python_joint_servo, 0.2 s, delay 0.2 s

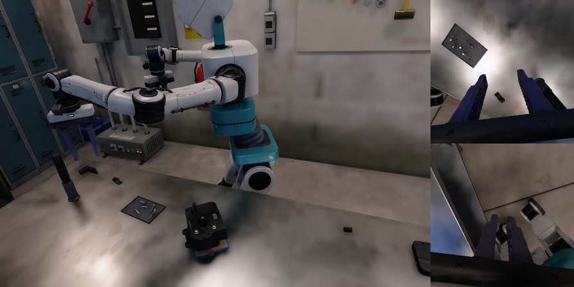R joints 89 33 -74 119 -83 103 -40, 355 -100 237, -1 1 -100, -79 -61 0, 18. L joints 95 41 -80 66 -92 104 -49, 567 326 259, 1 1 -100, 96 27 1, 56. Torso joints 356. Base. Camera 110 1142 703, 1 -87 -48, -100 3 -9
right.servo_j([1.558, 0.570, -1.294, 2.078, -1.442, 1.806, -0.703])
right.gripper.move(0.018)
left.servo_j([1.661, 0.722, -1.393, 1.160, -1.606, 1.814, -0.860])
left.gripper.move(0.056)
torso.move(0.356)
base.move(0.000, 0.000, 0.000)

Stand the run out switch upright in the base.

right.servo_j([1.558, 0.542, -1.298, 2.055, -1.446, 1.806, -0.723])
left.servo_j([1.659, 0.764, -1.389, 1.197, -1.604, 1.817, -0.841])
base.move(0.000, 0.000, 0.247)
